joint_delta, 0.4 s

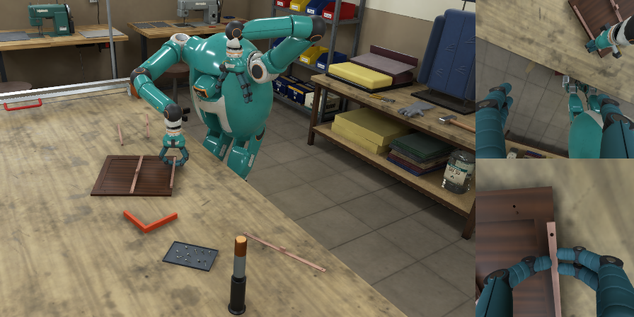R joints 97 14 -80 71 78 -81 -52, 464 103 15, 0 0 -100, -65 76 0, 5, tips 0 -12 129, 12 10 131, -12 10 130. L joints 19 131 22 121 -46 84 -47, 330 290 339, 0 0 -100, 0 -100 0, 126, tips 0 75 145, 12 -74 147, -12 -74 147. Torso joints 435. Base. Camera 1582 1236 890, -72 -52 -47, -61 79 5

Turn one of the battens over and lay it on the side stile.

R494498497495495505499495t500505497i500496497m500495497 B500500500
